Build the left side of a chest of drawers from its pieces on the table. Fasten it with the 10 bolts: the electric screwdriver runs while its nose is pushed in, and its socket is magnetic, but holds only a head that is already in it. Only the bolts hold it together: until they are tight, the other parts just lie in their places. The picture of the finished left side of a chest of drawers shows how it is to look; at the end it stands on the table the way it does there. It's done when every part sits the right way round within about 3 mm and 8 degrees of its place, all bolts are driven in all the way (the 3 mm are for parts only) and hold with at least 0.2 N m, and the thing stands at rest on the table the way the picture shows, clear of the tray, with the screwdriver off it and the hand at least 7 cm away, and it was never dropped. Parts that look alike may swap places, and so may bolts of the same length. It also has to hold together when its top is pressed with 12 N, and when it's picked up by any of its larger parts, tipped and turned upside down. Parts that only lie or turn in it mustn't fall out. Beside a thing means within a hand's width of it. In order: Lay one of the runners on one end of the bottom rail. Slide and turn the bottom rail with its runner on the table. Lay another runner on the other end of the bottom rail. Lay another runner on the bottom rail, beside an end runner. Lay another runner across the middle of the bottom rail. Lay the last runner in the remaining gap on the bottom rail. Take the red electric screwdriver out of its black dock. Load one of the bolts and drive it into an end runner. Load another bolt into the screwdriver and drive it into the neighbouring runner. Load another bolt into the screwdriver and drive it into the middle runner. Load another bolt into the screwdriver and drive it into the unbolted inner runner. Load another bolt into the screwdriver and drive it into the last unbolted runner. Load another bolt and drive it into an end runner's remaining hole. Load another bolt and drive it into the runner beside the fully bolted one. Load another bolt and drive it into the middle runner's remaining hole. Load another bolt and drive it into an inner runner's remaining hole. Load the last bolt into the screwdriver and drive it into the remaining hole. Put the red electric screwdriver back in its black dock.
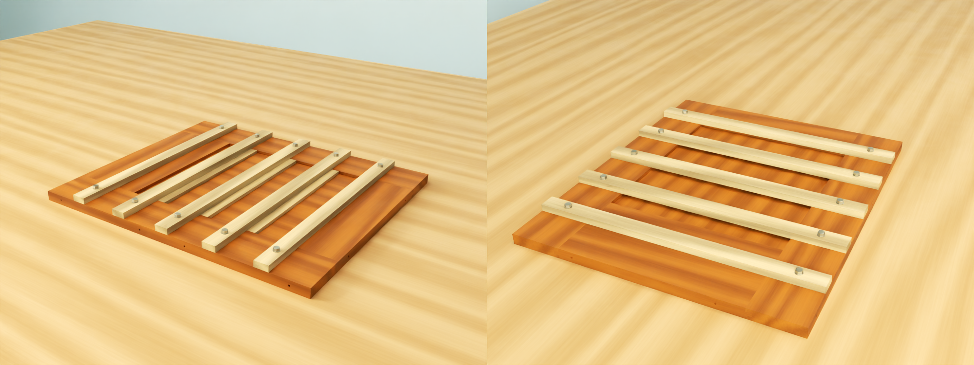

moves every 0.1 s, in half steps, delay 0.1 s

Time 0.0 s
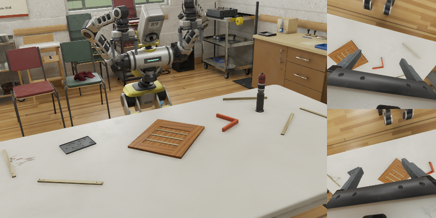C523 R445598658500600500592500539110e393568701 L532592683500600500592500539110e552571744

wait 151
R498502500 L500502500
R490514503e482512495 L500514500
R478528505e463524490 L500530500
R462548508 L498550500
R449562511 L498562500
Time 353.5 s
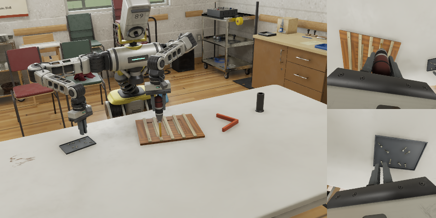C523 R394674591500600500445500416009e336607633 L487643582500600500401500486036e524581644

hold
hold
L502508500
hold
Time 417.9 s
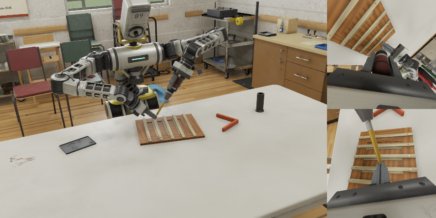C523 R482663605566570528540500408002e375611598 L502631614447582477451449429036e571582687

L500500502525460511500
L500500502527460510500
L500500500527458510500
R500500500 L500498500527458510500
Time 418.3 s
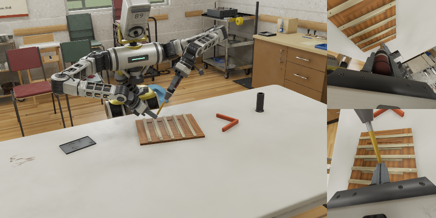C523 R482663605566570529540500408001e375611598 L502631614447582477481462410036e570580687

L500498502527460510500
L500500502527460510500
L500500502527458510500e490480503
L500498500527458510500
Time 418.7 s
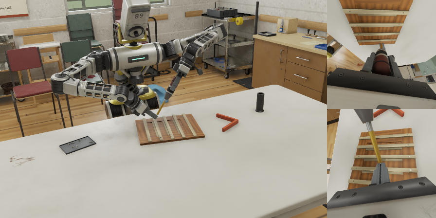C523 R482663605566570529540500408001e375612598 L502632614447582477517484403036e569577688

L500498500527460510500
L500498500527460510500
L500500502521468509500
L500498502
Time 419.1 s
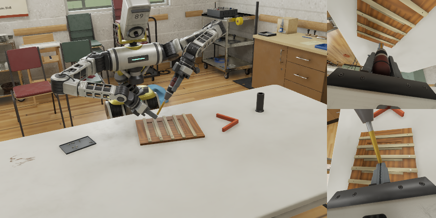C523 R482663605566570529540500408001e375612598 L502631614447582477543502410036e567573688

hold
L500498500500500500500
hold
hold
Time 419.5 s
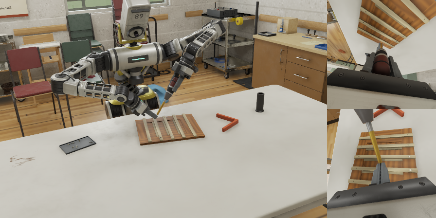C523 R482663605566570528540500408001e375612598 L502631614448582477546504411036e567573688

hold
hold
hold
hold
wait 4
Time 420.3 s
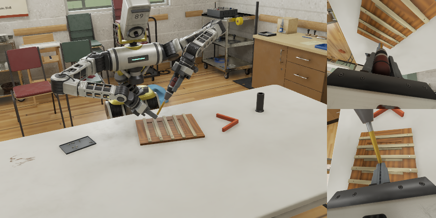C523 R482663605566570528540500408001e375612598 L502631614447582477546504411036e567573688

hold
hold
hold
hold
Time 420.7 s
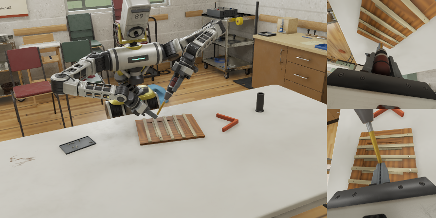C523 R482663605566570528540500408001e375612598 L502631614447582477546504411036e567573688

hold
hold
hold
hold
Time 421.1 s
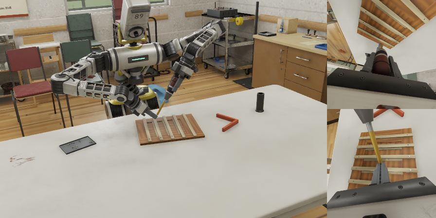C523 R482663605566570528540500408001e375612598 L502631614447582477546504411036e567573688

hold
hold
hold
hold
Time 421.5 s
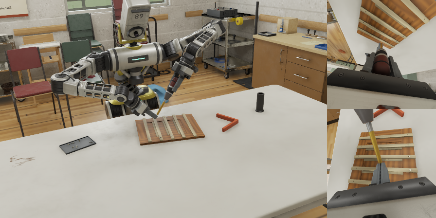C523 R482663605566570528540500408001e375612598 L502631614448582477546504411036e567573688

hold
hold
R498502500 L500498500496508498500
L502498500482528493500
L502498500469548488500
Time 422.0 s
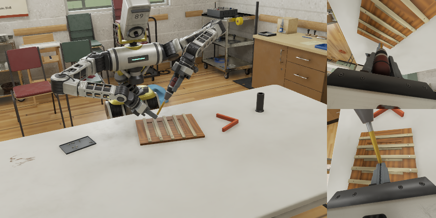C523 R482663605566569528539500408001e375612598 L502632614447582477541501409036e568574688

L502496500463556484500
L502496500463556484500
L502496500463556484500
L502498500469548488500
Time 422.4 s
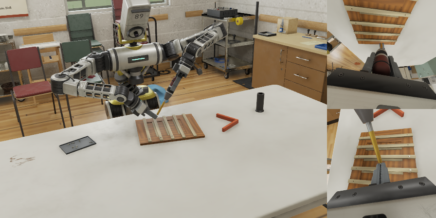C523 R482663605566569528539500408001e375612598 L502631614447582477500473404036e570579687

L502498500482526493500
hold
hold
L500496500500500500500
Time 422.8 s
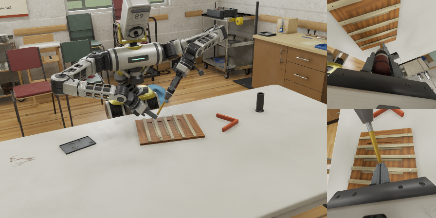C523 R482663605566569528539500408002e375612598 L502632614447582477482463409036e570580687

hold
hold
L502496500
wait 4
R500500500498500502515
R500502500498500502511
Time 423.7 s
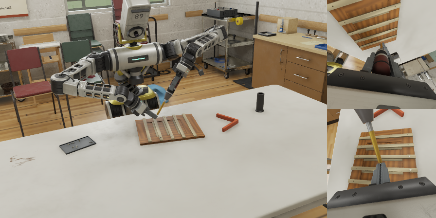C523 R482663605566570528539500408002e375611598 L502632614447582477482463409036e570580687

R500502500500500500500
hold
hold
R490492497 L504492502
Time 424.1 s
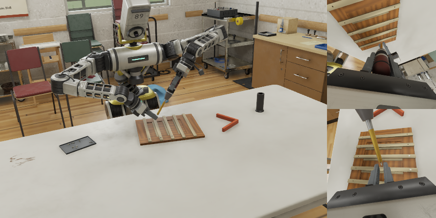C523 R482663605566570528539500408013e375612598 L503631614447582477482463409036e570580687

R471478492500500502500 L512480505
R445478485501504510500 L518474497495512490500
R419492479501508518500 L519480479491528477500
R400504476501512524500 L516490461488542467500e467472450
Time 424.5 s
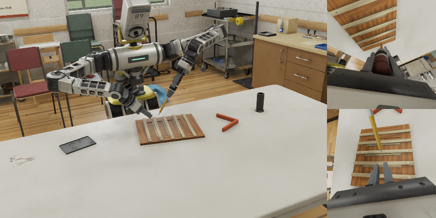C523 R471660602561574526536503407013e367609602 L506627612452585479470462413036e569578686

R394510476500514528500 L515498453488550463500
R394512476500514530500 L515500451490552463500
R394510474500514528500 L515502451492554464500
R392510476498516528500 L515502449494556464500
